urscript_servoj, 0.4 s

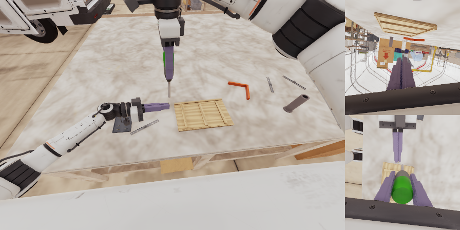R joints 100 10 -81 68 -85 103 -33, 520 -33 294, 0 1 -100, 100 4 0, 38. L joints 36 35 -56 84 -49 42 -73, 495 -17 122, 15 -97 -18, 94 20 -28, 2. Torso joints 361. Base. Camera 142 -7 558, 56 -6 -82, -11 -99 0
servoj([1.7389, 0.1716, -1.4080, 1.1837, -1.4858, 1.8038, -0.5733]) # right
rq_move(179) # right
servoj([0.6234, 0.6112, -0.9708, 1.4681, -0.8525, 0.7392, -1.2730]) # left
rq_move(251) # left
set_torso([0.361])
set_base([0.000, 0.000, 0.0000])

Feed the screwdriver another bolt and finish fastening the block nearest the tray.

servoj([1.7407, 0.1711, -1.4074, 1.1835, -1.4854, 1.8055, -0.5726]) # right
rq_move(199) # right
servoj([0.4831, 0.5222, -0.7988, 1.3926, -0.8255, 0.7468, -1.6865]) # left
rq_move(255) # left
set_base([0.000, 0.000, 0.0002])
